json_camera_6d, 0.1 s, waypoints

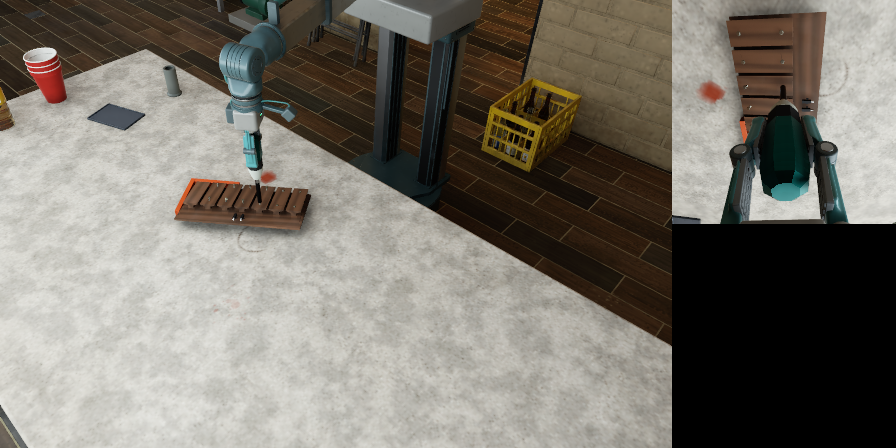R -187 -156 1279, 0 74 67, -13 66 -74, 33. Base. Camera 936, 0 -73 -68
{"arm": {"position": [-0.187, -0.156, 1.279], "rotation": [0.992, 0.082, -0.098, -0.128, 0.664, -0.737], "gripper": 0.033}, "base": [0.000, 0.000, 0.000]}

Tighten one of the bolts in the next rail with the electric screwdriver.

{"arm": {"position": [-0.187, -0.158, 1.278], "rotation": [0.992, 0.083, -0.098, -0.128, 0.664, -0.737], "gripper": 0.015}, "base": [0.000, -0.001, 0.000]}
